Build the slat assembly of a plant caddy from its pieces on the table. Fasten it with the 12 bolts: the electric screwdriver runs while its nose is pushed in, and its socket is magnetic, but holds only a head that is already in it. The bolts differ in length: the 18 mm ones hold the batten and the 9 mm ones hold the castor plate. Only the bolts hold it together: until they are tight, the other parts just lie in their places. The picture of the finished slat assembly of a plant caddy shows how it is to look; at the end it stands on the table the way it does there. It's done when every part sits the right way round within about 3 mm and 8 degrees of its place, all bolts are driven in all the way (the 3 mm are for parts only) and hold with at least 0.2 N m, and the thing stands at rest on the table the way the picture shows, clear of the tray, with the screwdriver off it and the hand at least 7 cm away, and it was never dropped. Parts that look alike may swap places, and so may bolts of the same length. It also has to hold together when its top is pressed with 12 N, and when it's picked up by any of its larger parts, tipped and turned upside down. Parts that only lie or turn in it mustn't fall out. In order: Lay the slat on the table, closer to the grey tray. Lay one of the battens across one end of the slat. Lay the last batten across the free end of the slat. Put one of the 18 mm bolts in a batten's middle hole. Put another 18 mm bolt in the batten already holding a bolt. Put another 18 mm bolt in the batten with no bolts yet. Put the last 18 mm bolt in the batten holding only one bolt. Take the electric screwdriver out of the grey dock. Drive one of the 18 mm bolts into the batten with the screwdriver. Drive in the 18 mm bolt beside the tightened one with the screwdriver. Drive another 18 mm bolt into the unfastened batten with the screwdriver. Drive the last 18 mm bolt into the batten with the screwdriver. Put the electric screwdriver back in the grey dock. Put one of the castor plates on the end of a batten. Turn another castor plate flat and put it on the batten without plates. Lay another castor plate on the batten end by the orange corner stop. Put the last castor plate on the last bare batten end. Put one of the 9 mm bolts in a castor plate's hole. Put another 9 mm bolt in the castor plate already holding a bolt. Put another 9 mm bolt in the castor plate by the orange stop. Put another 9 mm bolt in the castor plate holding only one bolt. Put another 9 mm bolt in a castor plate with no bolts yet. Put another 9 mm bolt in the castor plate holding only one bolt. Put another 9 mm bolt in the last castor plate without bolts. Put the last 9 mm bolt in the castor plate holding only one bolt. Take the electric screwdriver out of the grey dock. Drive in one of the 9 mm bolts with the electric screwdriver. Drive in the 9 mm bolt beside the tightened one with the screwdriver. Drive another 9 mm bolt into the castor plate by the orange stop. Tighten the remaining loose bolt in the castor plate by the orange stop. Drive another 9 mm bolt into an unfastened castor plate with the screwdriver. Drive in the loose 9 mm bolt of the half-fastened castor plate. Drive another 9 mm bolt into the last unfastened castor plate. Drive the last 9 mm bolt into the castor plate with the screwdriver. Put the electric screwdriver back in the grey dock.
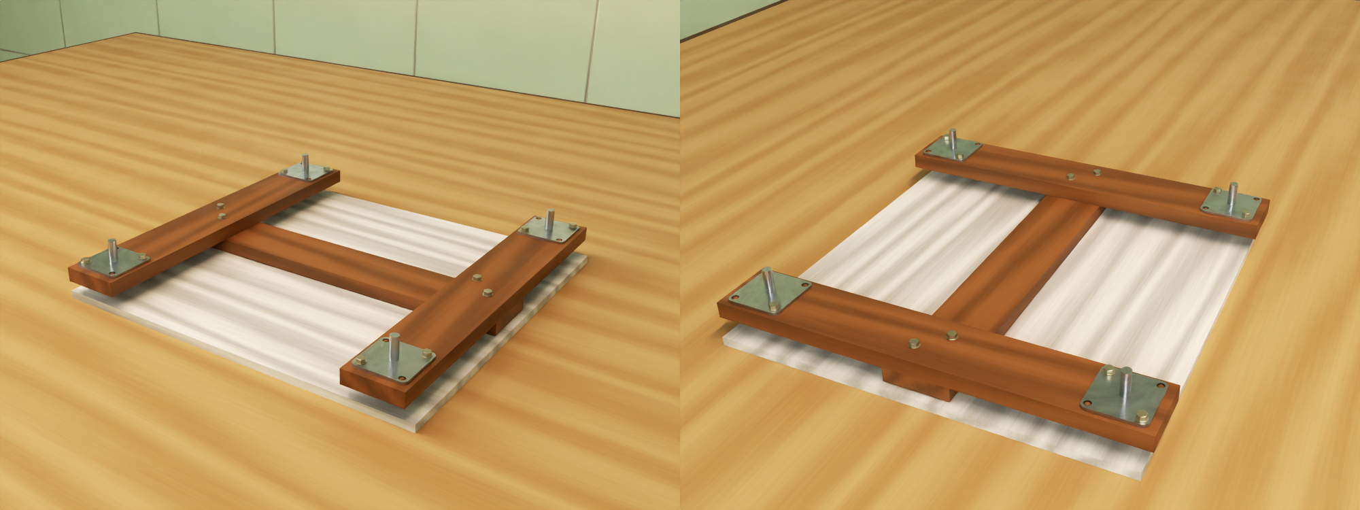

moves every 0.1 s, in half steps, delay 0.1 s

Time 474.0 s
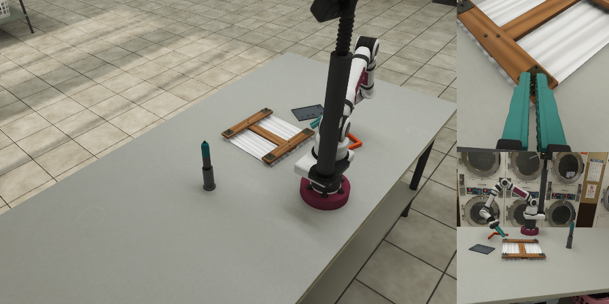C539 R576733574419559493501513599006

R500514500
R500510500
R500506500
R500504500
R500504500501500503500
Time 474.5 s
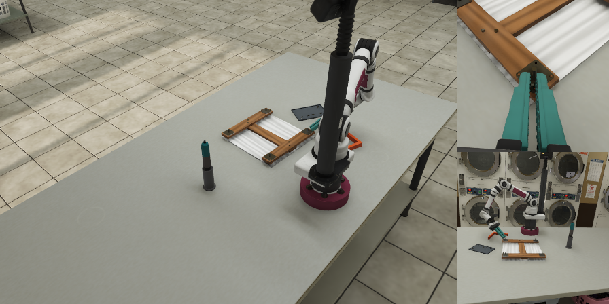C539 R576736574419559493501513599006

R499504502501500507500
R500502500501500512500
R502502501499500518500
R502502501499500522500
R502502501498500524500
